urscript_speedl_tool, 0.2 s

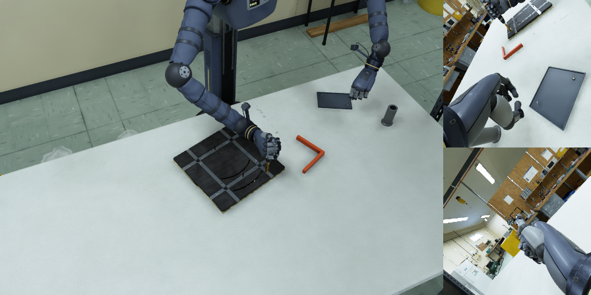R 235 1176 999, 97 -11 -23, -25 -19 -95, 0, tips 54 100 78, 22 35 62, 6 30 59, -11 27 53, -27 39 71. L 565 1296 1364, 0 100 0, 61 0 79, 1, tips 18 -35 106, 19 -59 108, 6 -43 74, -10 -40 66, -21 -39 59. Base. Camera 1369, 0 77 64, 100 0 0

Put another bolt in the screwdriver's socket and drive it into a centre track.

speedl(in_tool([0.000, 0.000, 0.000, 0.00, 0.00, 0.00]), a=5) # right
rq_move(255) # right
set_thumb([0.000, 0.000, 0.000]) # right
set_index([0.000, 0.000, 0.000]) # right
set_middle([0.000, 0.000, 0.000]) # right
set_ring([0.000, 0.000, 0.000]) # right
set_little([0.000, 0.000, 0.000]) # right
speedl(in_tool([0.000, 0.000, 0.000, 0.00, 0.00, 0.00]), a=5) # left
rq_move(252) # left
set_thumb([0.000, 0.000, 0.000]) # left
set_index([0.000, 0.000, 0.000]) # left
set_middle([0.000, 0.000, 0.000]) # left
set_ring([0.000, 0.000, 0.000]) # left
set_little([0.000, 0.000, 0.000]) # left
set_base([0.000, 0.000, 0.00])
